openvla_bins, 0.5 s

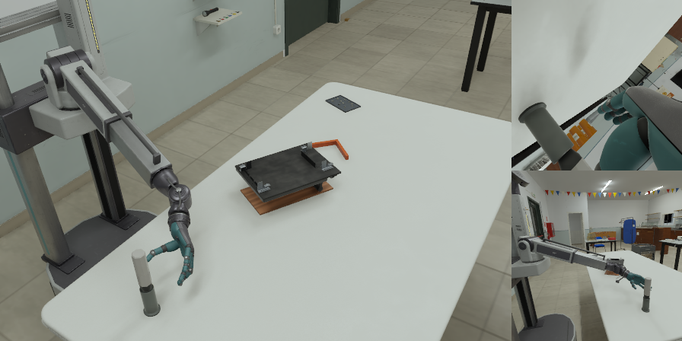R -252 277 1371, -56 62 -55, 81 54 -22, 93, tips 15 -10 122, 21 103 119, 4 105 123, -12 106 119, -28 102 98. Base. Camera 1103, -4 -82 -57

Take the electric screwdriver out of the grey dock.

102 146 101 128 127 128 255 128 128 128 128 128 128 128 128 128 128 128 128 128 128 128 128 128 128
